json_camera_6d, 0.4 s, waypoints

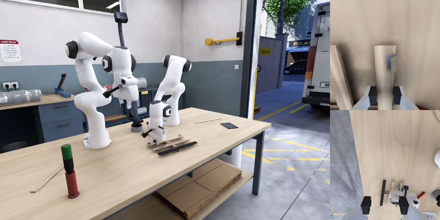R -202 -24 971, 2 97 23, -65 -16 74, 46. L -63 221 1329, -1 98 21, -56 -18 81, 26. Camera 1316, -3 -97 -23
{"right": {"position": [-0.202, -0.024, 0.971], "rotation": [-0.761, 0.168, -0.627, -0.648, -0.161, 0.744], "gripper": 0.046}, "left": {"position": [-0.063, 0.221, 1.329], "rotation": [-0.832, 0.112, -0.544, -0.555, -0.179, 0.812], "gripper": 0.026}}

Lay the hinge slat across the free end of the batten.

{"right": {"position": [-0.202, -0.024, 0.971], "rotation": [-0.761, 0.168, -0.627, -0.649, -0.161, 0.744], "gripper": 0.046}, "left": {"position": [-0.063, 0.221, 1.329], "rotation": [-0.832, 0.113, -0.544, -0.555, -0.179, 0.812], "gripper": 0.041}}
